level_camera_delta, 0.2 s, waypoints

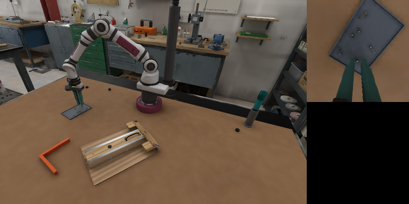R -437 563 816, 1 100 2, -100 1 8, 12. Camera 599, 2 55 83, 100 -4 0

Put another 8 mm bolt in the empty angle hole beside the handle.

R500510500500500501500
